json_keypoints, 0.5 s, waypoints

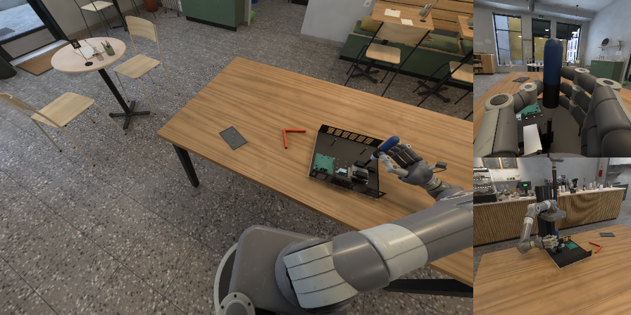R 575 -348 168, 49 85 18, 87 -49 -1, 25, tips 0 -26 176, 30 22 177, 0 23 177, -30 23 178. Base. Head 12 56. Camera 9 171 788, 55 12 -83, 21 -98 0
{"arm": {"points": [516.8, -450.4, 146.4, 555.5, -336.6, 168.4, 595.0, -359.1, 168.0], "thumb": [0.0, -26.0, 175.6], "index": [30.3, 21.6, 177.2], "middle": [0.0, 22.8, 177.4], "ring": [-30.3, 22.8, 177.9]}, "base": [0.0, 0.0, 0.000], "head": [0.209, 0.977]}

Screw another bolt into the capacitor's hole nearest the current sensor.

{"arm": {"points": [516.6, -449.0, 147.8, 561.8, -338.9, 169.3, 588.5, -354.0, 168.9], "thumb": [0.0, -2.4, 166.4], "index": [30.3, 9.8, 172.5], "middle": [0.0, 8.8, 172.4], "ring": [-30.3, 9.0, 172.9]}}
